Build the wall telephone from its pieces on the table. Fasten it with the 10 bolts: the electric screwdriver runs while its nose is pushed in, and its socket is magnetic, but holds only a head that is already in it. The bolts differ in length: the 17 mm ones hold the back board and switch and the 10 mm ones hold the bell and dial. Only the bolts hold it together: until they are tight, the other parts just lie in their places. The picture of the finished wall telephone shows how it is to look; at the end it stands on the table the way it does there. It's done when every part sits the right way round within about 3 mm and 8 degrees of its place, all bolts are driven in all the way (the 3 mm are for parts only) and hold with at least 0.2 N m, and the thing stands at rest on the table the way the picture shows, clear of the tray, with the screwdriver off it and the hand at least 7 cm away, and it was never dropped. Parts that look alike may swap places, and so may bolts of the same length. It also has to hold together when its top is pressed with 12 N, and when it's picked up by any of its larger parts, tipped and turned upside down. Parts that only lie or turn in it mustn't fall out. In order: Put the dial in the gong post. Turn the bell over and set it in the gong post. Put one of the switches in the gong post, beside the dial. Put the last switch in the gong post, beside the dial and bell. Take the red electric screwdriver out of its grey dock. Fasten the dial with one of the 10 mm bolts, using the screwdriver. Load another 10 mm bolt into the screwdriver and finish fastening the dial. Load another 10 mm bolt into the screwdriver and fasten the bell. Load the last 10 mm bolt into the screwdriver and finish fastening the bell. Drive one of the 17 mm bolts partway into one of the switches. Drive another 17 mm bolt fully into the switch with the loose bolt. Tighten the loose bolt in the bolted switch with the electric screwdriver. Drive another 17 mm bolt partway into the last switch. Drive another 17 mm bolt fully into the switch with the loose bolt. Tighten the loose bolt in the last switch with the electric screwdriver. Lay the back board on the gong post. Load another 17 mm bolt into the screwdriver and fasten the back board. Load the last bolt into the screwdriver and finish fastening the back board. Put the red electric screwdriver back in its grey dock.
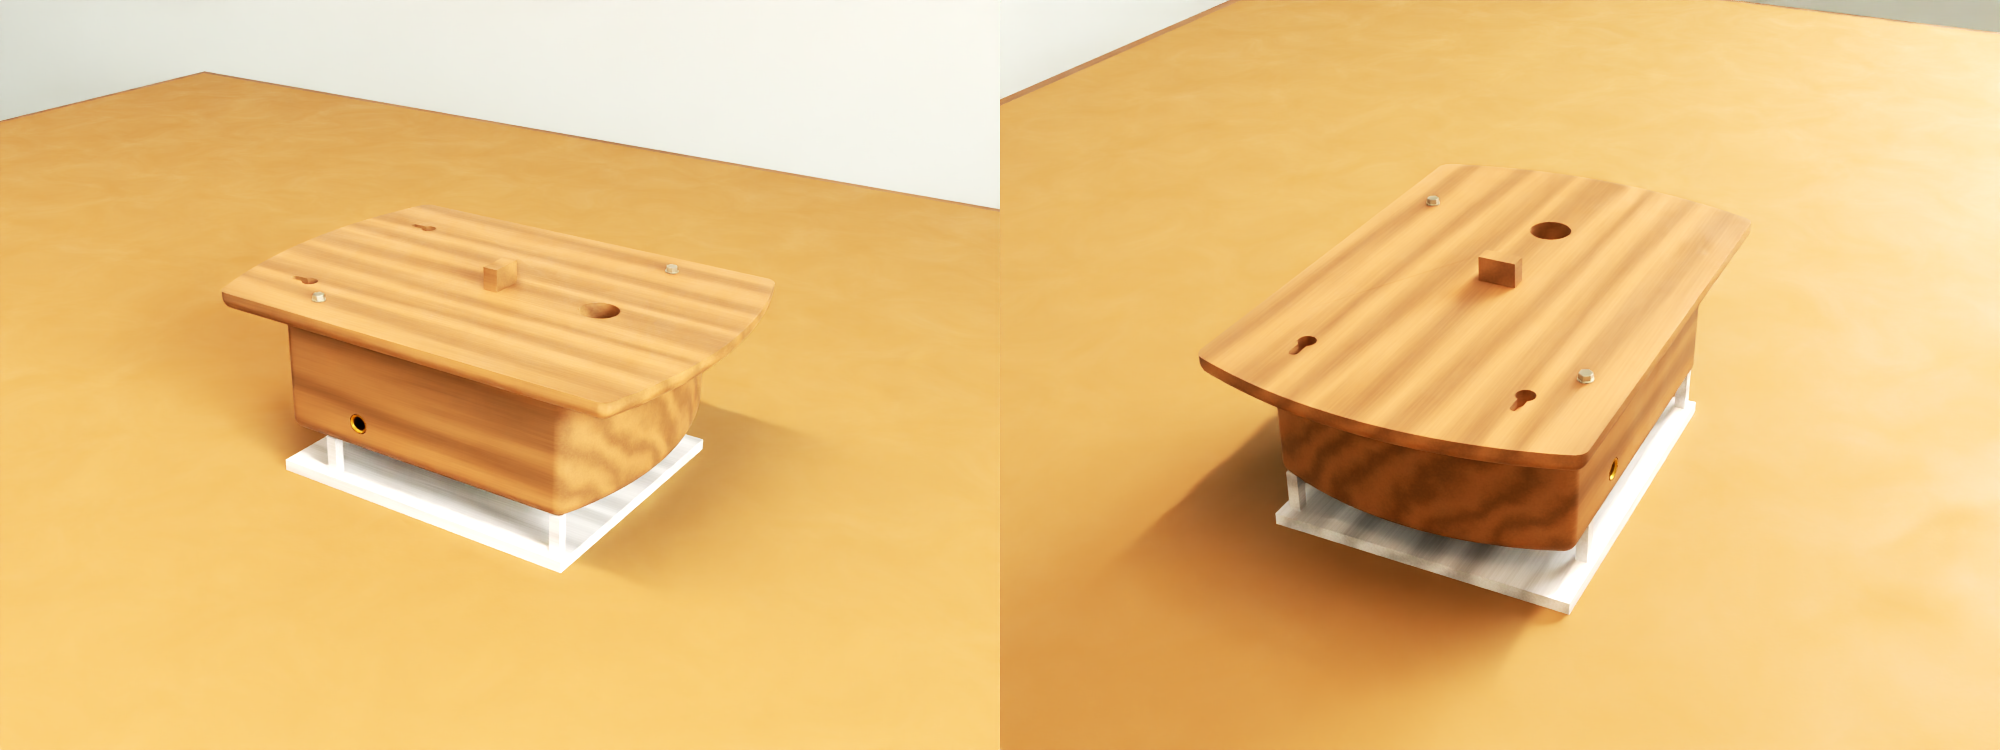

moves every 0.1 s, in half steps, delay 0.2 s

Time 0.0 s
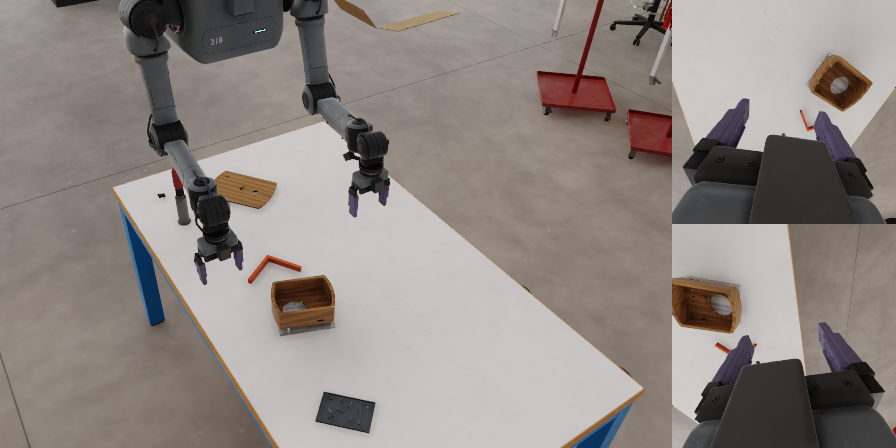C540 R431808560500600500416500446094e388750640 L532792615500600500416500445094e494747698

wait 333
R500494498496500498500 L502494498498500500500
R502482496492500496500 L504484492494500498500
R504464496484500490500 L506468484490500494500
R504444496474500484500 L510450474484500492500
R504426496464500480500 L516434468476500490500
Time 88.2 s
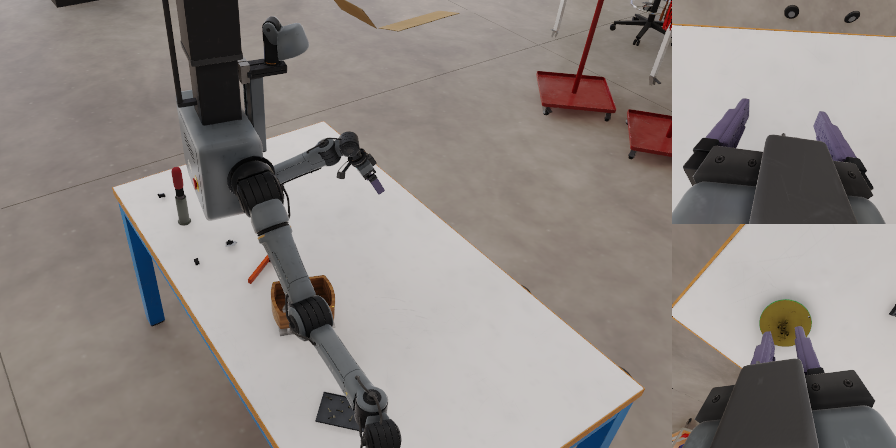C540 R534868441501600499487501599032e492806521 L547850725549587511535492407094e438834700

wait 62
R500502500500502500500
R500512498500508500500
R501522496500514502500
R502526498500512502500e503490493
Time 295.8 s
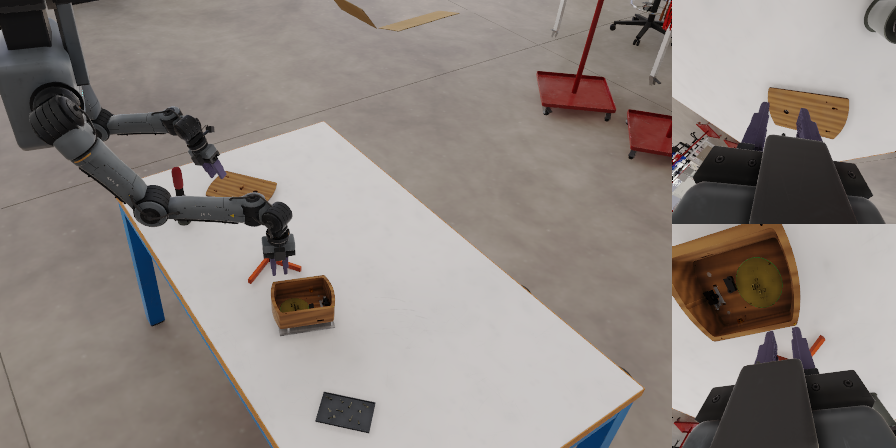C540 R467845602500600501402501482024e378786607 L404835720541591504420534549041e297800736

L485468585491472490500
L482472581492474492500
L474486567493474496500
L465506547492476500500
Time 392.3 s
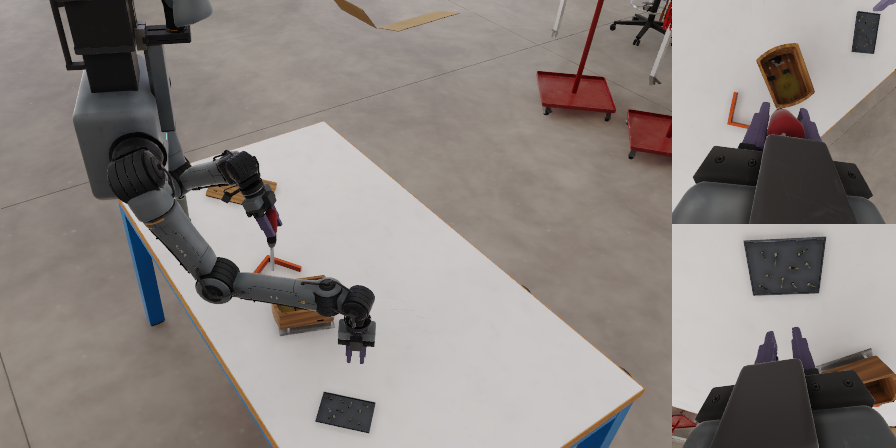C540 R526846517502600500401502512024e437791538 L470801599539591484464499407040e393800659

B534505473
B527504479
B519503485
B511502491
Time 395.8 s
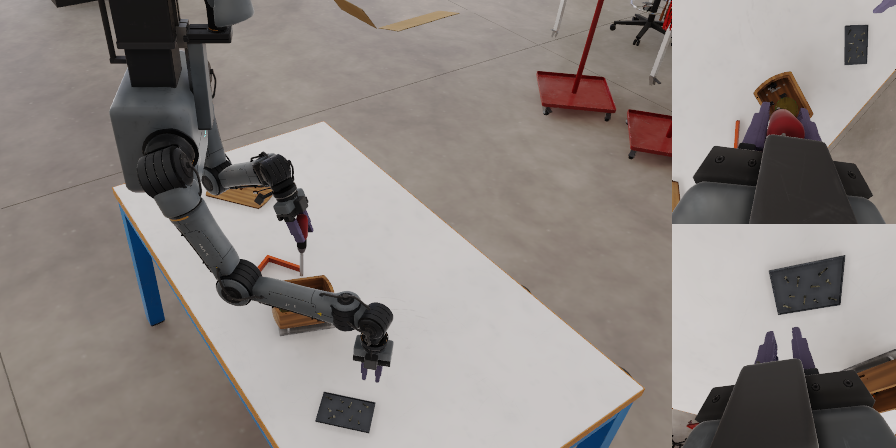C540 R531848506501600499402501522024e446792537 L487801595537591480454499411040e416800662

R452556454494502501493
R448558451494502501500
R453552456494502501500
R464542463494500501500
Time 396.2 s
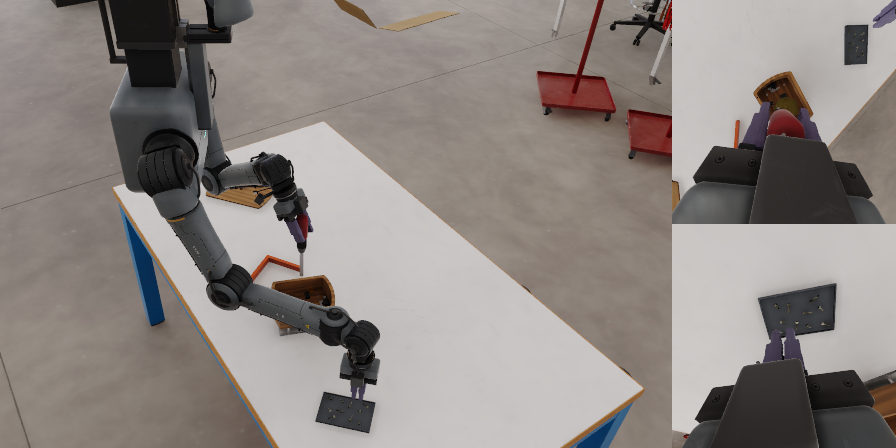C540 R521860496500600495403501523007e439794535 L486801595537591480454499411040e416800662

R477530472
R485518483498500501500
hold
hold
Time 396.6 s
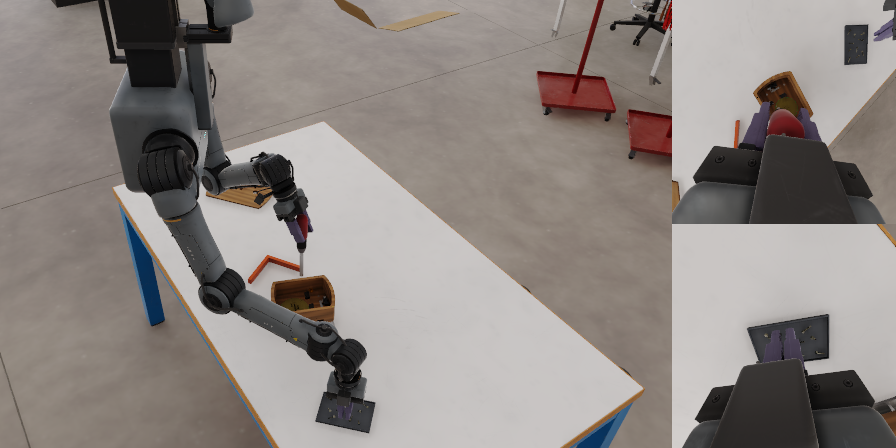C540 R515867490499600492403501523007e436795533 L486801595537591480454499411040e416800662

R502498499
hold
R500500500
hold
hold
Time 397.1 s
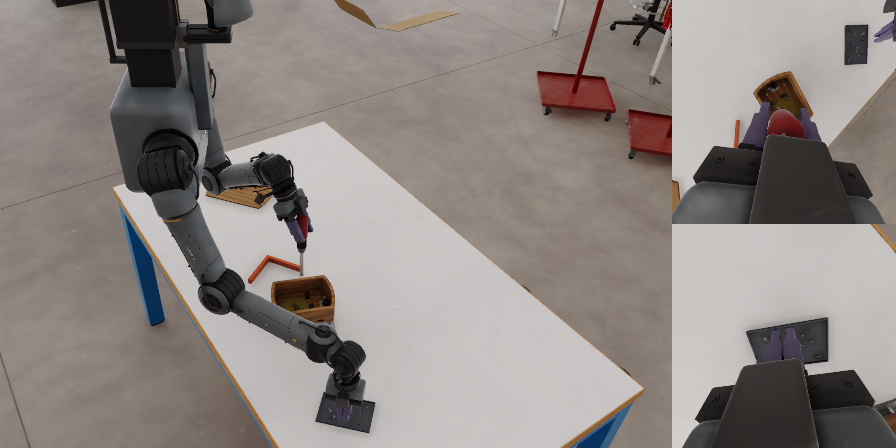C540 R515867490499600492403501523007e436795533 L486801595537591480454499411040e416800662

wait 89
R500500500500506500500
R498500501498512501500
R496500505499522503500
R493502509499534503500
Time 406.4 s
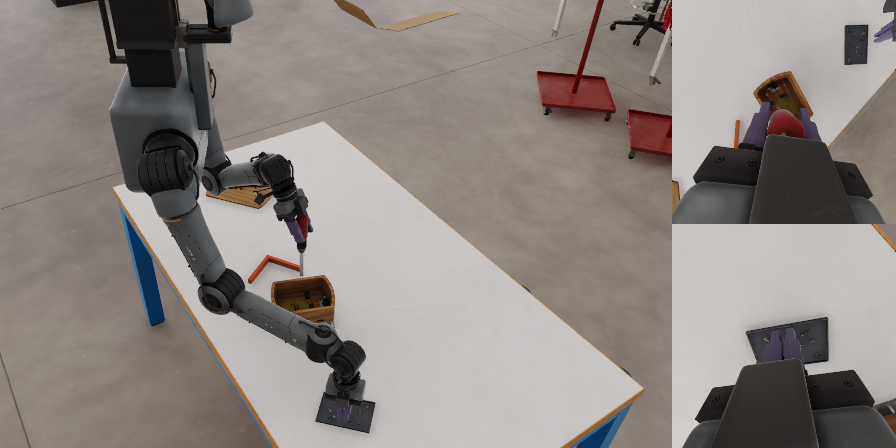C540 R515867490498600492403501526007e436795533 L486801595537591480454499411040e416800662

R493502511499544503500
R490504511500550504500
R490504511499552505500
R491504512499554505500
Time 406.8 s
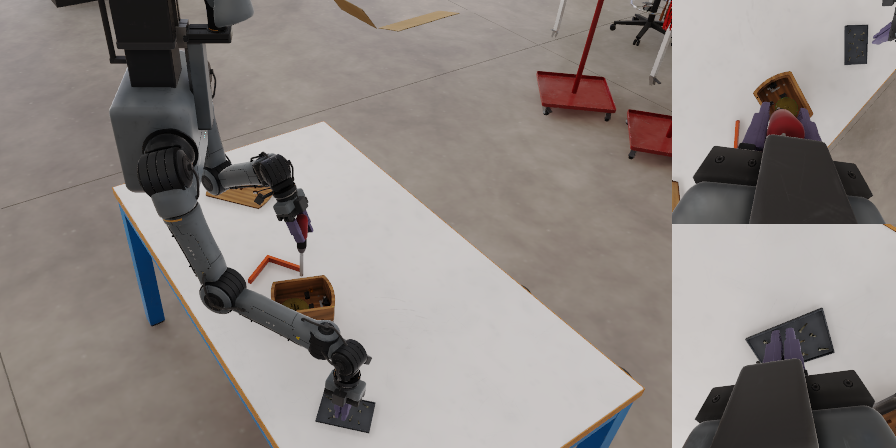C540 R513868492494600493415499552007e438795534 L486801595537591480454499411040e416800662

R489504513499554505500
R489502513499552505500
R491502512500552504500
R493502511500554504500
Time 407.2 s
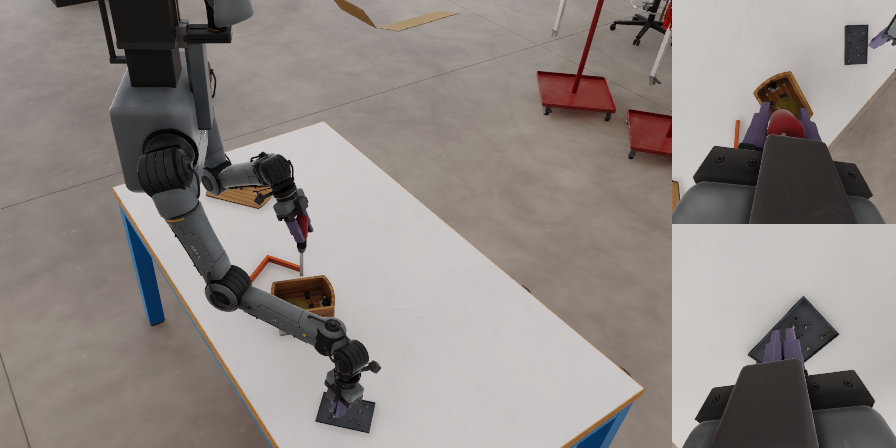C540 R510869494488599496443496582007e441794535 L486801595537591480454499411040e416800662

R491504512499554505500
R491502512499552505500
R491502512499552505500e509496504
R491502512499554505500
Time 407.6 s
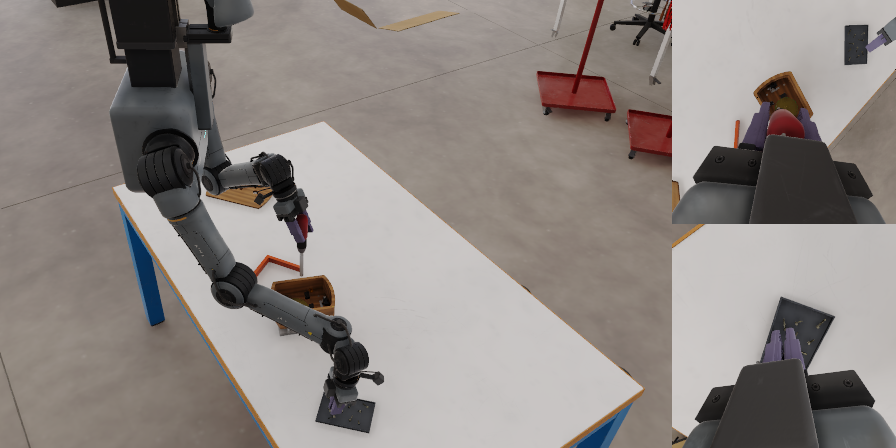C540 R508869497484599502482495598007e445792536 L486801595537591480454499411040e416800662

R491504512499554505500
R494502513500552504500
R494502513500552504500
R494504513499554505500
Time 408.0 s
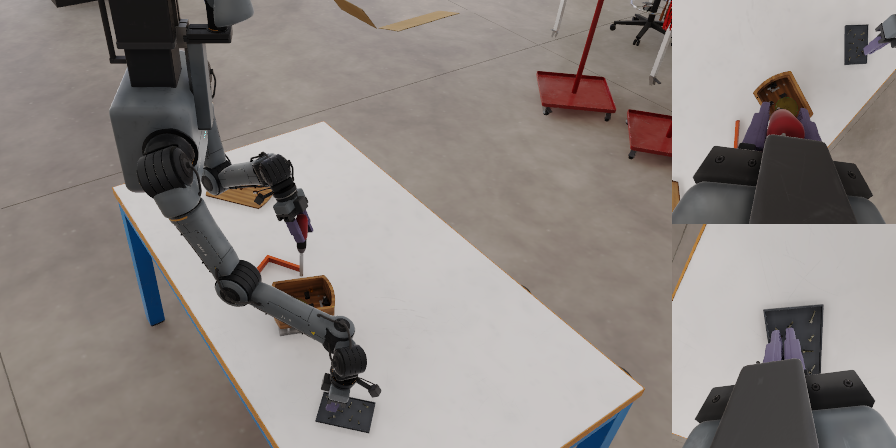C540 R506870500482598508523496597007e448791538 L486801595537591480454499411040e416800662

R493504511499554505500
R493502511499552505500
R494502513499548505500
R494504513499544503500
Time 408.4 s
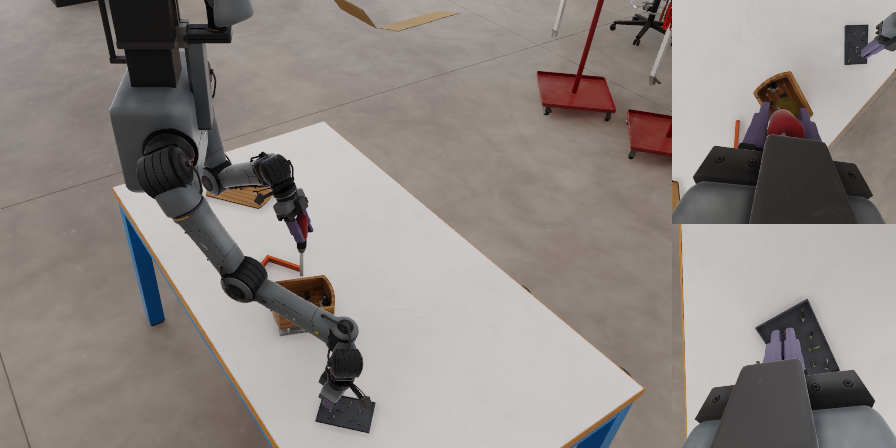C540 R504871503483597515561498579007e451789539 L486801595537591480454499411040e416800662

R495502507499534503500e500502507
R499502505499524503500
R499502503499514503500
hold
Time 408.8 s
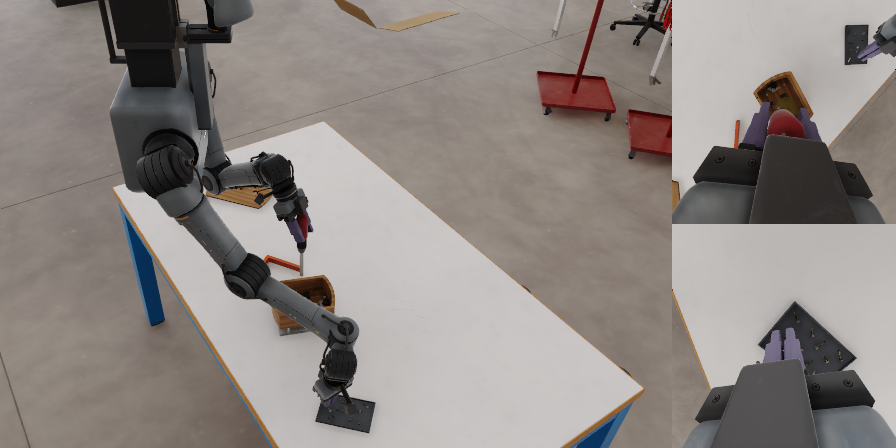C540 R503871505486597519582500558007e452789541 L486801595537591480454499411040e416800662

R500498500500500500500
hold
R500500500
hold
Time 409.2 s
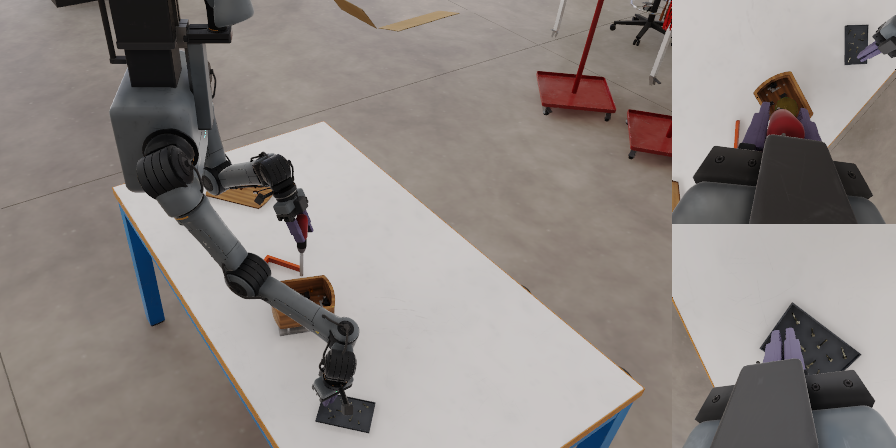C540 R503871506486597520584501554007e452789541 L486801595537591480454499411040e416800662

hold
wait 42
R500506500
R501514502
R503520501
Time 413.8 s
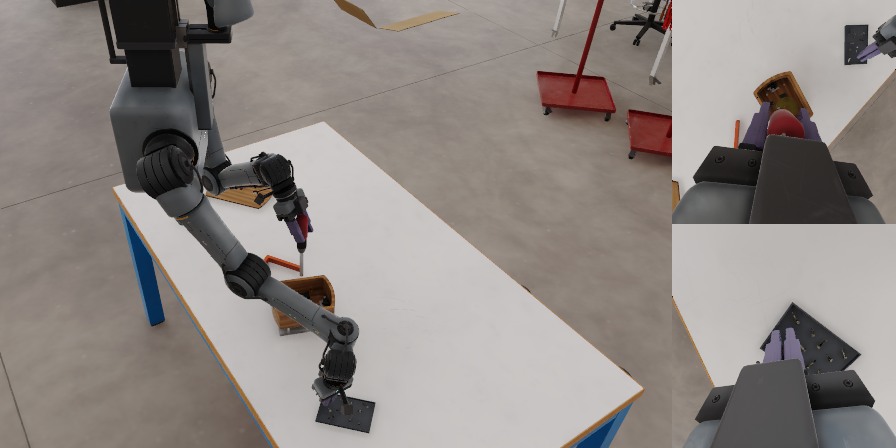C540 R503872506486597520584501554007e452789541 L486801595537591480454499411040e416800662

R503526501499500498500
R503524501
R501518502
R502510499
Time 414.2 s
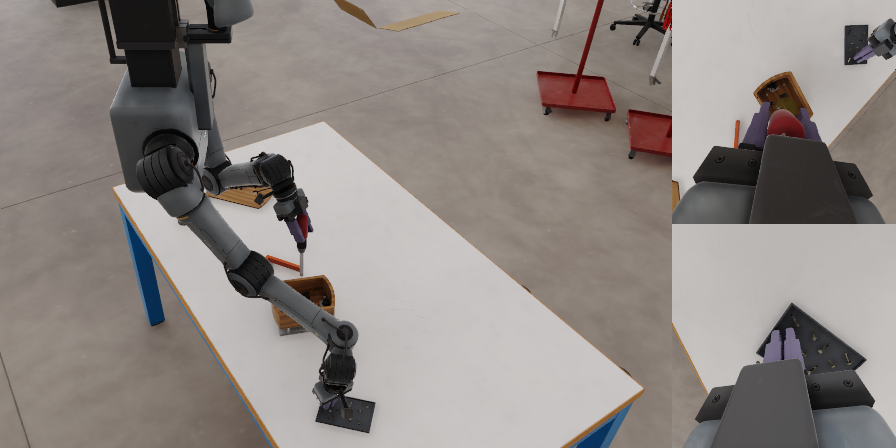C540 R504877506487597519584501554007e454788543 L486801595537591480454499411040e416800662

hold
hold
hold
hold
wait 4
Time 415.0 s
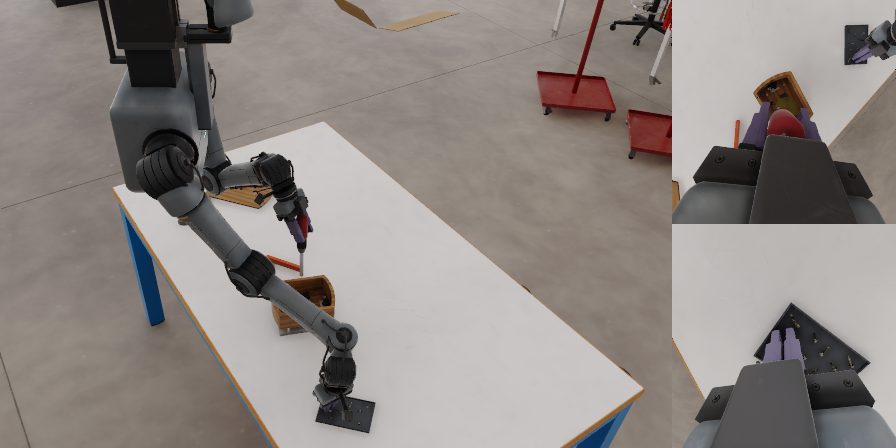C540 R504878506487597519584500554007e455788543 L487801595537591480454499411040e416800662

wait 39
R498502501500500500492
hold
hold
hold
R500502500
hold
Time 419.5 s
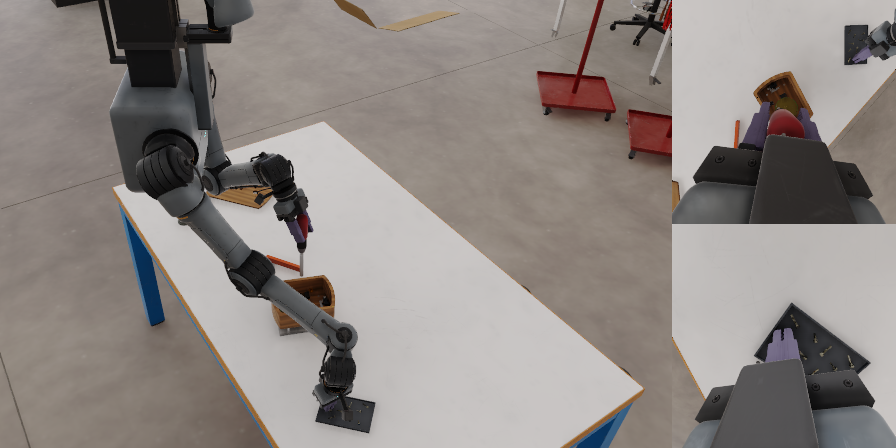C540 R504878506487597519584501554002e454788543 L487801595537591480454499411040e416800662

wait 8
R500498500
R500490500
R498480501500498500500
R498472504500492500500
R496468509499482498500
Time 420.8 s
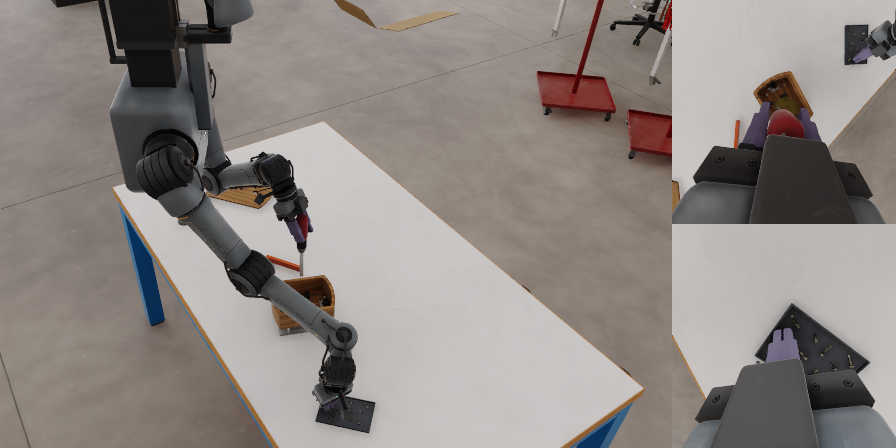C540 R504877506487597519584500554002e454788543 L486801595537591480454499411040e416800662

R492466514499472498500
R488470519499462498500e453524488
R484478521498454497500
R484484524500450496500e436526486
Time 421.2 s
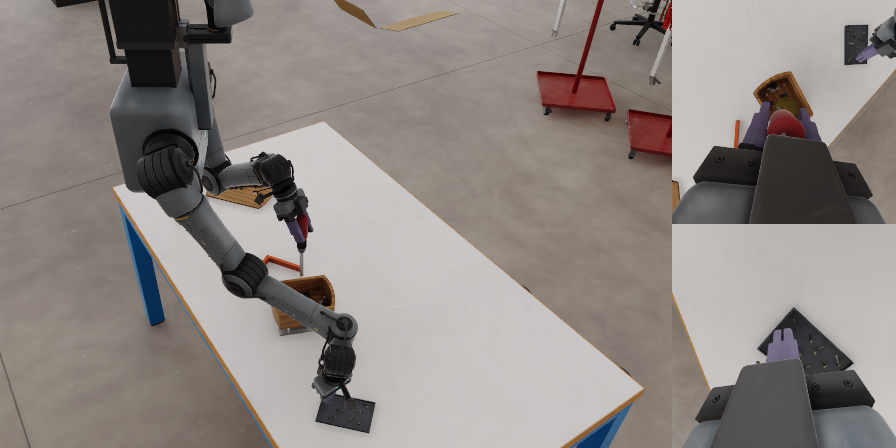C540 R502869509486598516574500567002e446792541 L487801595537591480454499411040e416800662

R485482525500448496500
R485480525498448497500
R486480524497448495500
R487482526498448497500
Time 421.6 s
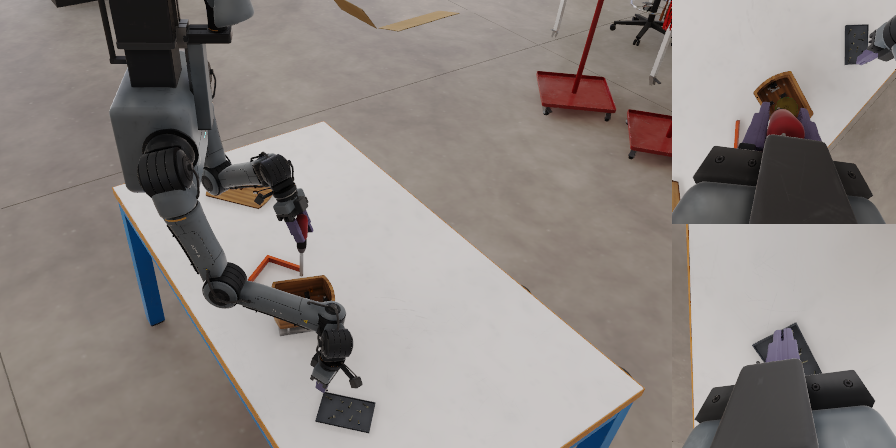C540 R499865514484598508543500590002e433797538 L486801595537591480454499411040e416800662

R487482526498448497500
R488480523498448497500 L500500500496500498500
R485480522498450497500 L497504499493502495500
R486480524497450495500 L491512501483504491500
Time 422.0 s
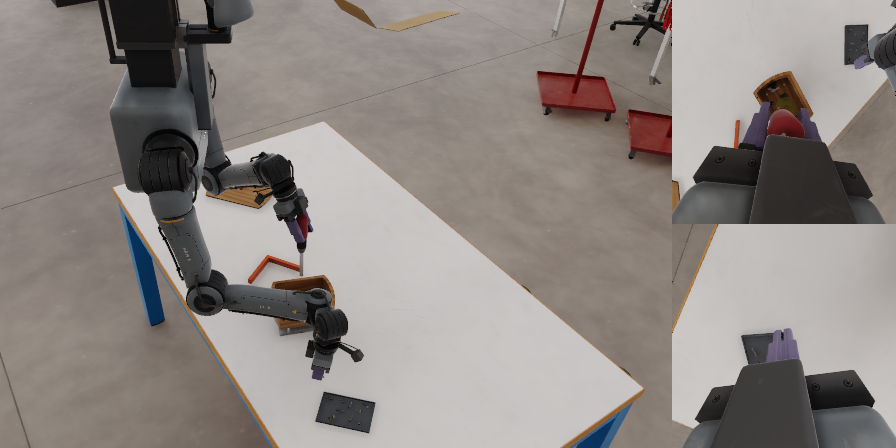C540 R496861519486599499503501600002e423799534 L487801595537591479454499411040e416800663

R486480524497448495500 L488518500474508487500
R486480524498448497500 L485524502465510484500
R486480524498450497500 L481528499457512479500
R489480525498450497500 L477528500454512476500e419490603
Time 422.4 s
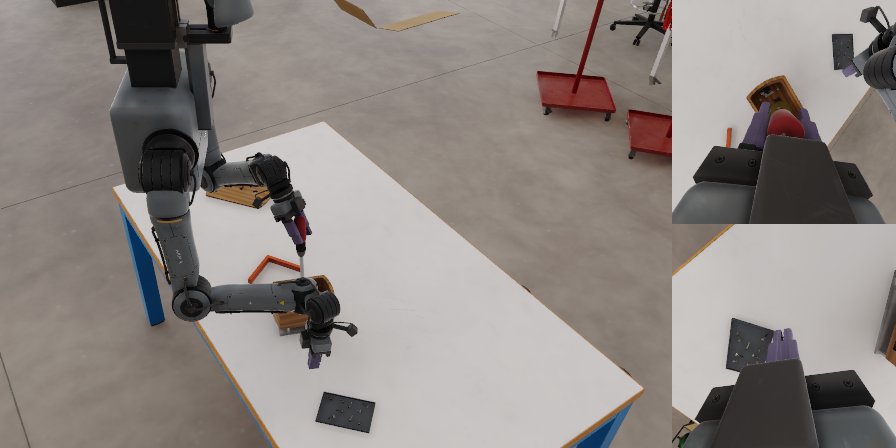C540 R493856524491599492464504593002e414799530 L485805595543583464450489414040e404802673

R490482527498448497500 L474526504453514474500
R490482527497448495500 L475524505453514475500
R486482524497450495500 L474526504454512476500
R487480521498450497500 L475526505454512476500
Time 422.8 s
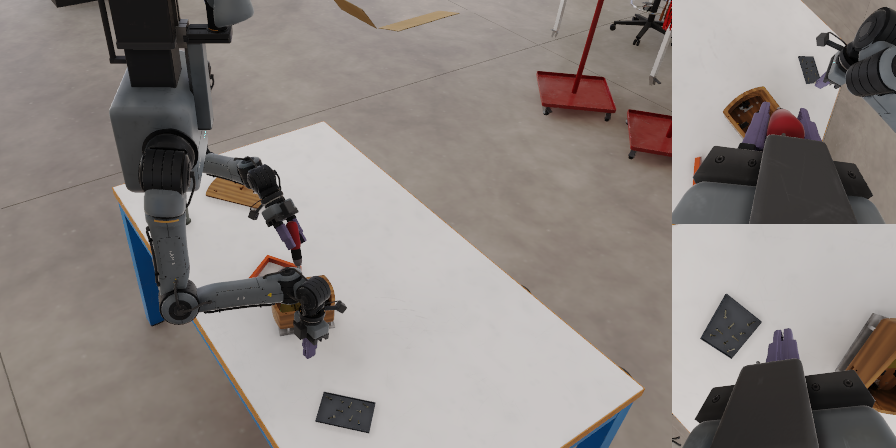C540 R491852530498599487431508572002e407798527 L480811595551556435438471427040e387798693

R489480525498448497500 L476524507451514476500
R490480527497448495500 L478524506454512476500
R490482527497450495500 L479524503457510479500
R489482525498450497500 L484522496465510484500
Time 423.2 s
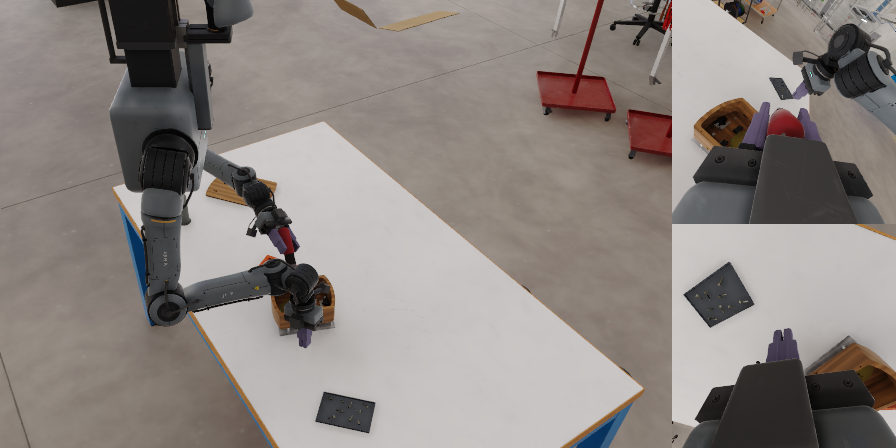C540 R488847536507599486409512539002e400797525 L474817596550519416426460447040e381794701

R488480528498448497500 L493518488476508486500
R490482527497452495500 L499512482485504490500
R493486523498458497500 L501508478491502496500
R494488517499468498500 L502506483
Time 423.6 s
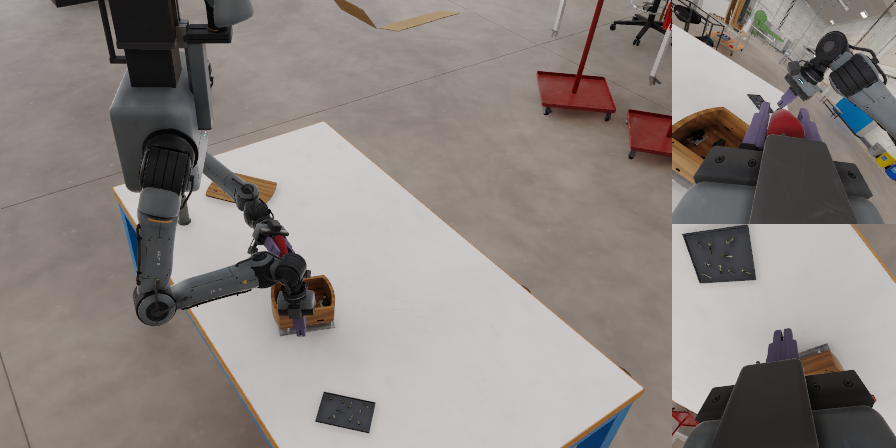C540 R486843542515598488401515500002e393796525 L472822595546493411418459461040e385796698

R496492514499478498500
R497496506499488498500 L502498499
L502498499
R500500500
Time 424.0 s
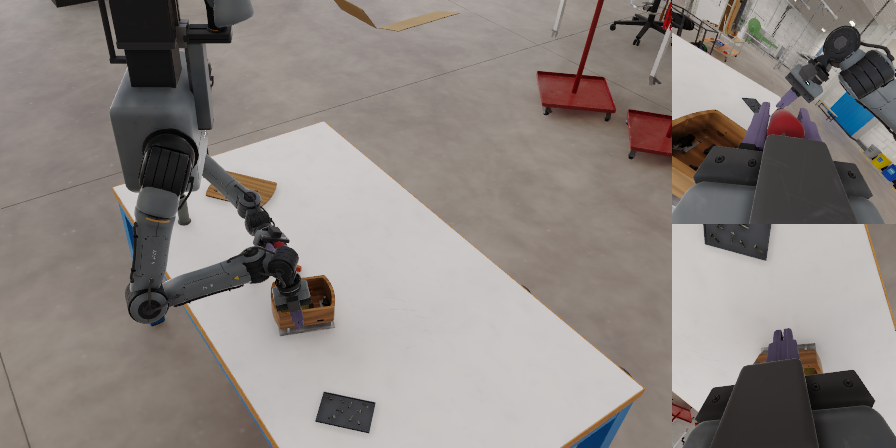C540 R484841545519598491404517478002e390796526 L472823592545491411417459462040e386797697

R502500499500500500500
R500500500
hold
hold
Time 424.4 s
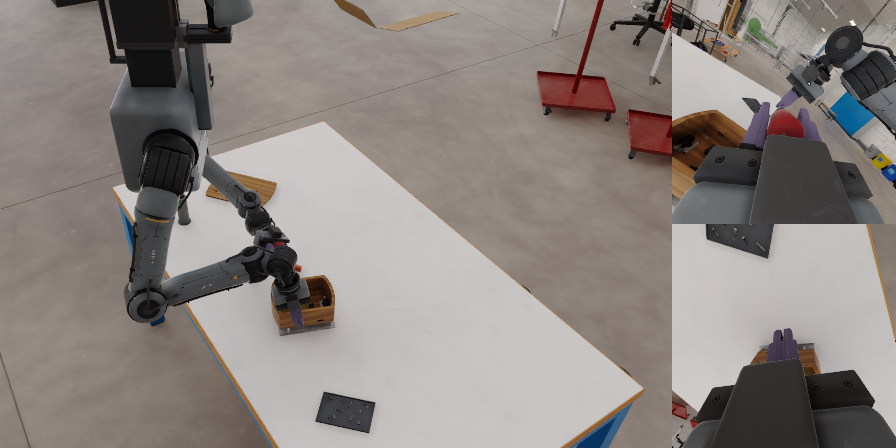C540 R484841545520598491404517477002e389796526 L472823592545491411417459462040e386797697

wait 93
L501498497
L504498491
L505498485
L505500485
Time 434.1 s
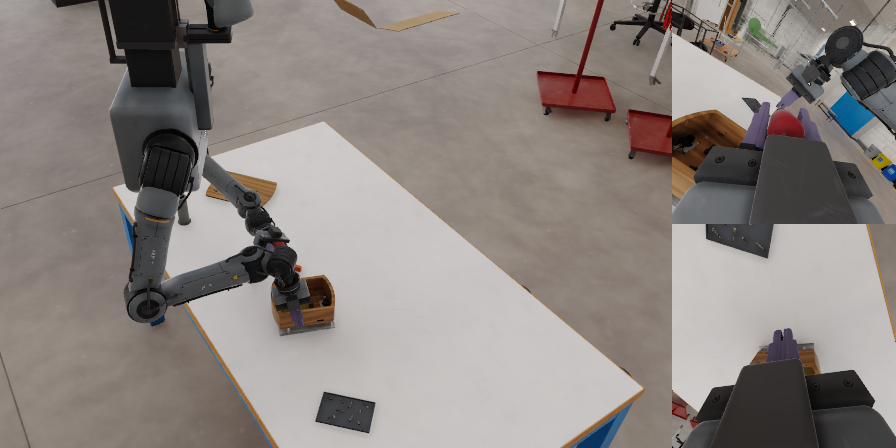C540 R484841546520598491404517477002e389796526 L472823591545491411417459462040e386797696

L505500488
R500498500 L504500491
L502502492
L503502494
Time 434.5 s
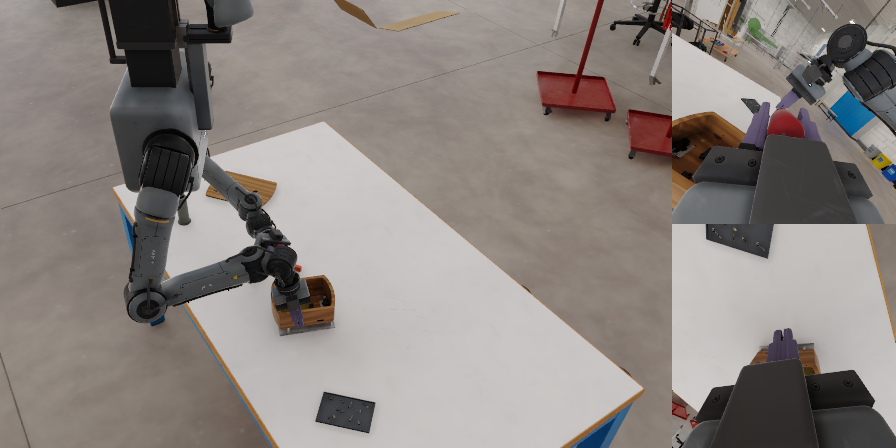C540 R484841546520598491404517477002e389796526 L473823588545491411417459462040e387798694

L501500495
L501500495
hold
hold
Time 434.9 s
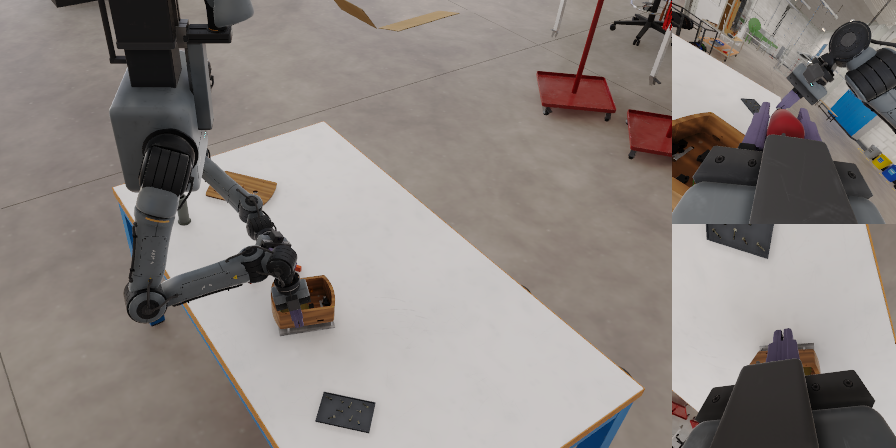C540 R484840545520598491404517477002e389796526 L473824587545491411417459462040e388798693

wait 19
L500500500
L499504503
L497502502
L496496498
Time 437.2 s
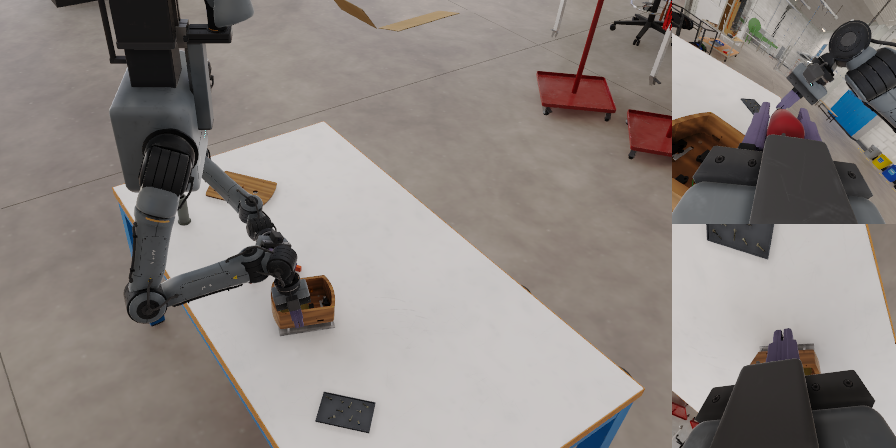C540 R484840545520598490404517477002e389796526 L473824587545491411417459462040e388798693

L501494497
L508496498
L507500500
L498504501
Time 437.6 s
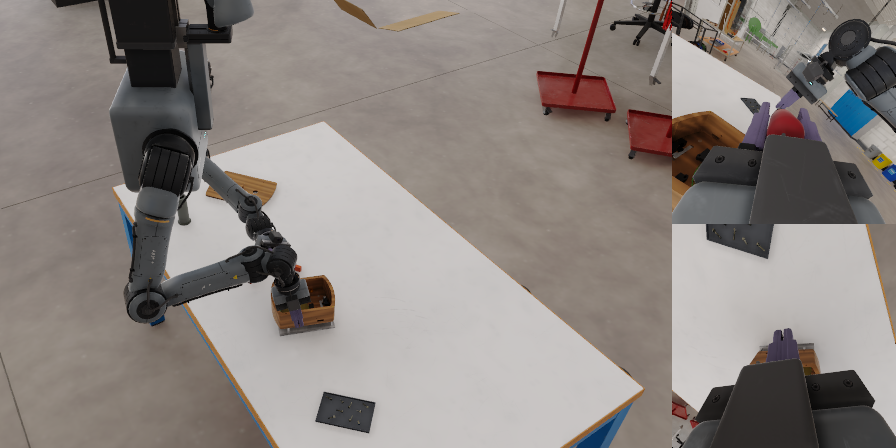C540 R484840545520598490404517477002e389796526 L473824587545491411417459462040e388798693

L495502499
L495494496
L502494496
L507500500
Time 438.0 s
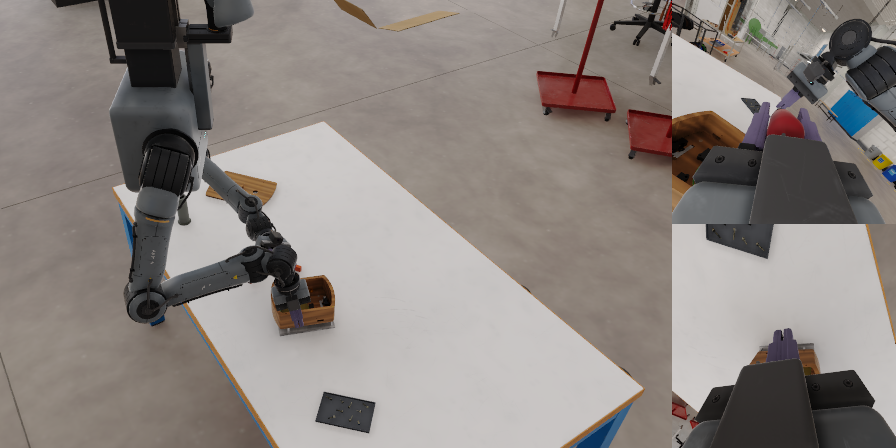C540 R484840545520598491404517477002e389796526 L473824587545491411417459462040e388798693

L505504501
L497502499
L495498496
L500494496
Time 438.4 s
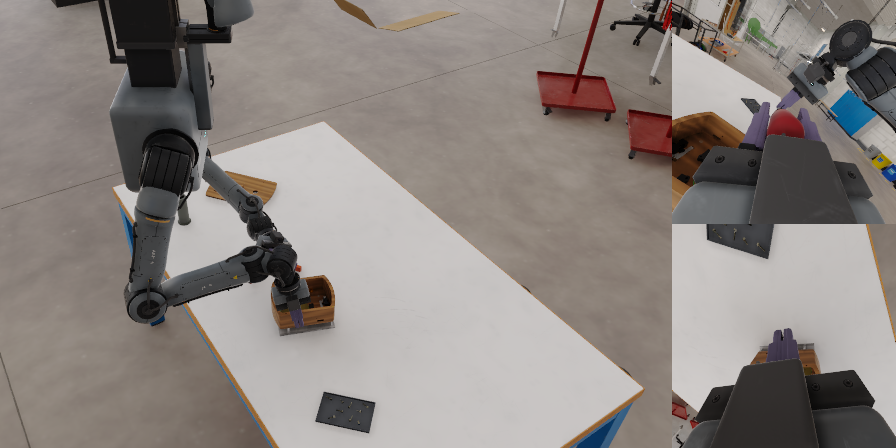C540 R484840545520598490404517477002e389796526 L473824587545490411417459462040e388798693

L504496500
L505502501
hold
L501498497
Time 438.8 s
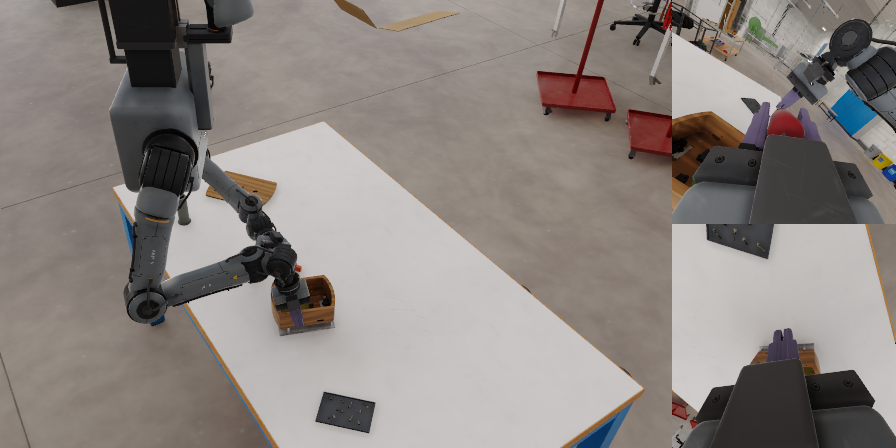C540 R484840545520598491404517477002e389796526 L474824587545491411417458463040e388799693

L498498497
hold
L501498497
hold
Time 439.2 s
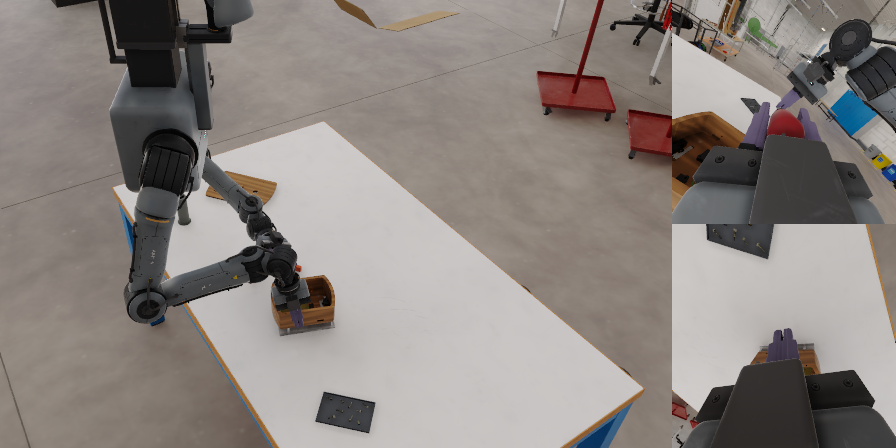C540 R484840545520598490404517477002e389796526 L473824587545491411417459462040e388798693

hold
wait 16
L501500497502502492500
L498500497506508478500
L498500497509510467500
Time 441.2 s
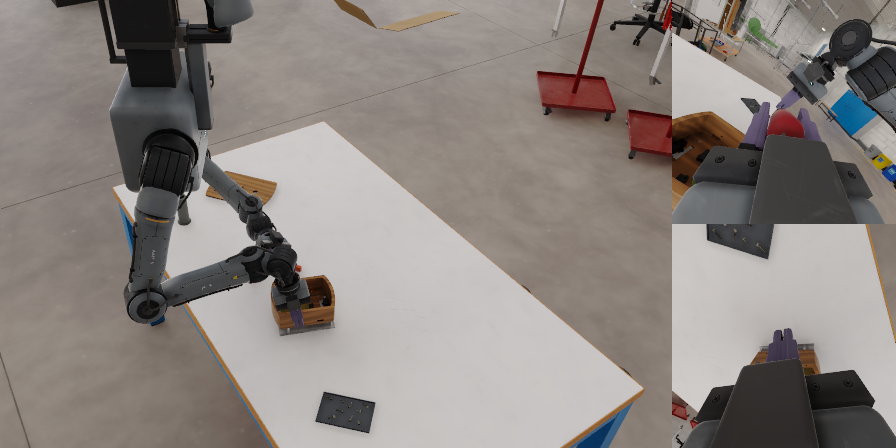C540 R484840545520598490404517477002e390796526 L473824587545491411417459462040e389799693

L498500497510512466500
L497498495510512466500
L495500496510512466500
L495500496510512466500
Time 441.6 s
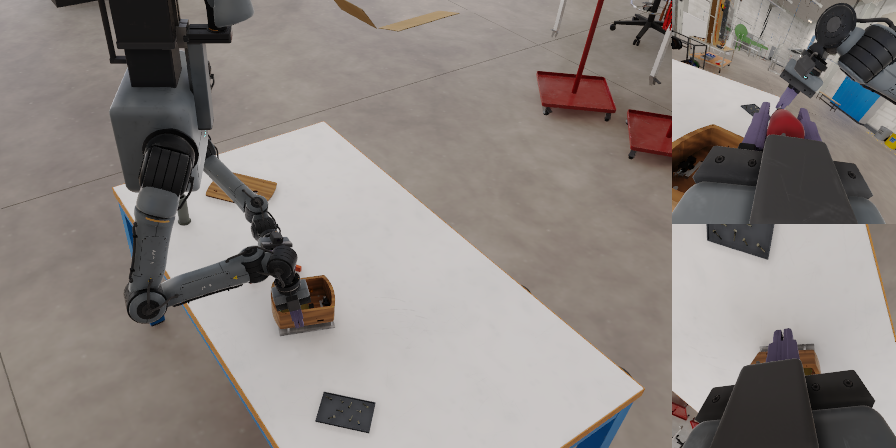C540 R484841545520598490404517477002e390796526 L473824587535487407407482468040e398798697

L495500496510512466500
L498500497508508474500
L498500497505504488500
hold
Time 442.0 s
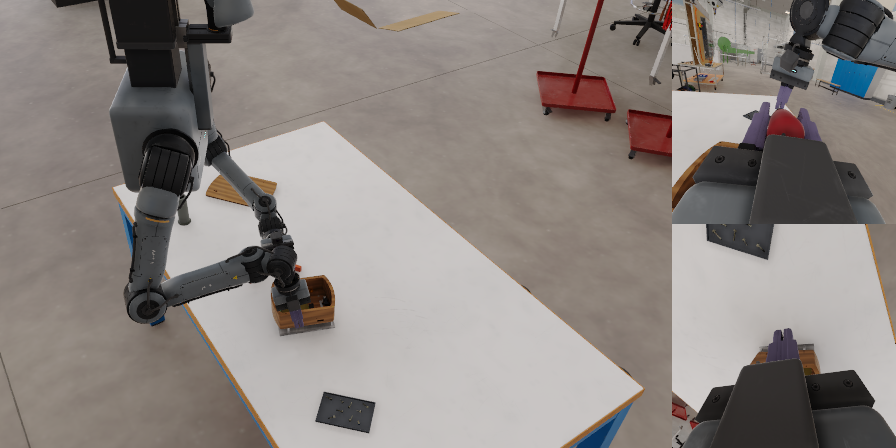C540 R484841545520598490404517477002e390796526 L472824586524486404404509475040e405797700

hold
L501500497
hold
hold
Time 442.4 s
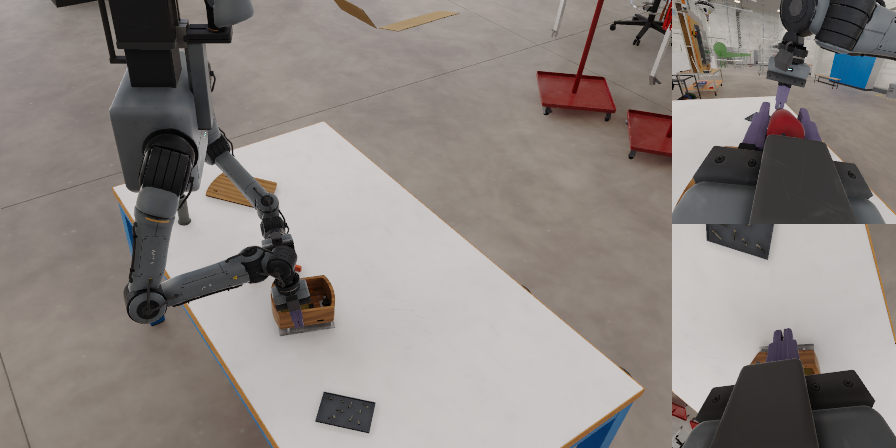C540 R484841545520598490404517477002e390796526 L471824586523487404404512476040e406797701

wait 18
L499500498503504489500
L498500497507510473500
L498500497510512466500
R502500503 L498500497510512466500
L495500499510512466500
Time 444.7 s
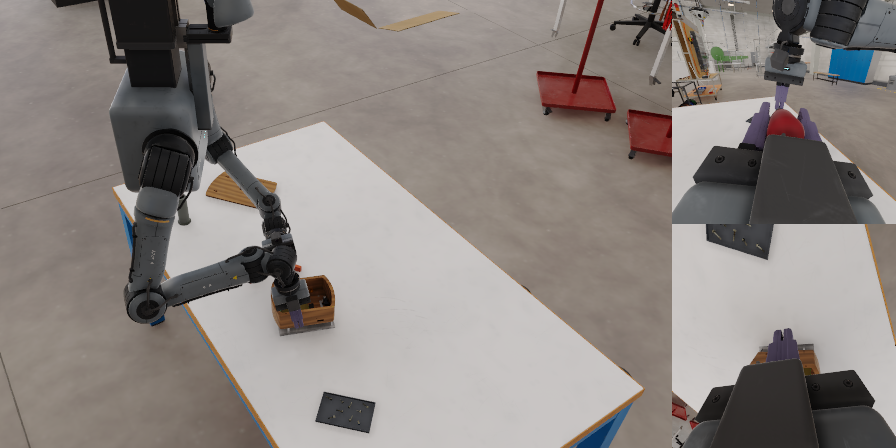C540 R484840545520598490404517477002e389796526 L471825586517488402405526481040e412796703

L495502499510512466500
L496500498509512467500
L497500499509512467500
L499500498506508478500
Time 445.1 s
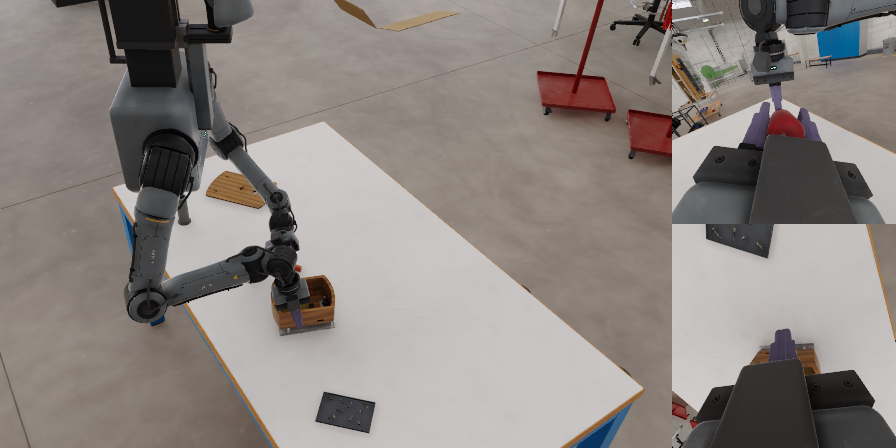C540 R484841546520598491404517477000e389796526 L470825586506493400414551491040e420794705

L500500500502504492500
hold
hold
hold
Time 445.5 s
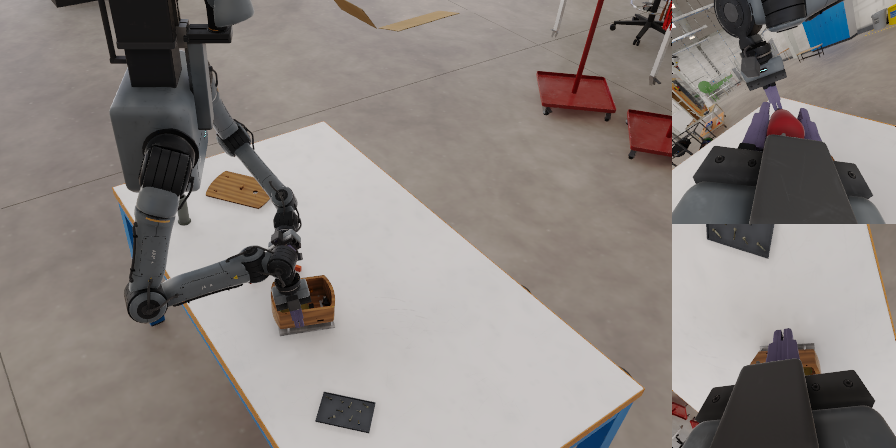C540 R484841546520598491404517477002e390796526 L470825586500497400421562498040e423792706

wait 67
R500500500500500500514
R500500500500500500507
hold
hold
hold
hold
